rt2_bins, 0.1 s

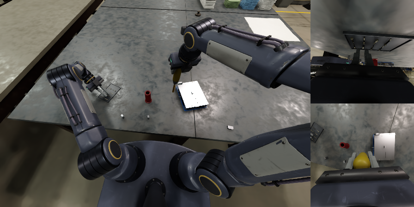R 458 -51 308, 36 13 -93, 34 -94 0, 34. L 473 402 30, -30 -65 -70, 91 -41 0, 13. Base. Camera 40 9 692, 51 5 -86, 11 -99 0

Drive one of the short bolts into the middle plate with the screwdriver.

0 126 111 125 128 128 121 254 128 128 128 128 128 128 224 128 128 128
